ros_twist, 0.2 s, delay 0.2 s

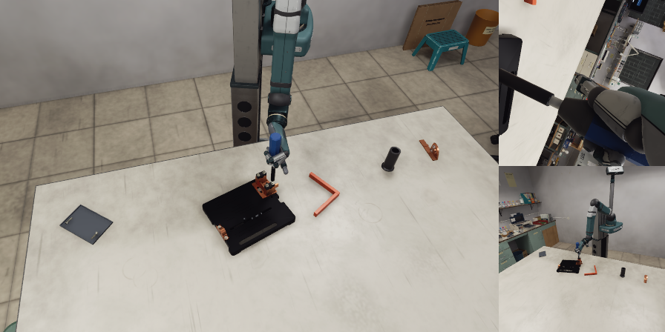R 6 -601 204, -61 -68 -40, 74 -67 1, 0, tips 65 96 79, 21 36 84, 5 27 65. Base. Camera 30 -1312 1047, -6 64 -76, 100 10 0

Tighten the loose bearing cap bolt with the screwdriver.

twist: {linear: {x: -0.001, y: 0.001, z: 0.003}, angular: {x: 0.00, y: 0.00, z: 0.00}}
gripper: {position: 0.000}
thumb: {thumb_x: 0.000, thumb_y: 0.000, thumb_z: 0.000}
index: {index_x: 0.000, index_y: 0.000, index_z: 0.000}
middle: {middle_x: 0.000, middle_y: 0.000, middle_z: 0.000}
cmd_vel: {linear: {x: 0.000, y: 0.000}, angular: {z: 0.00}}
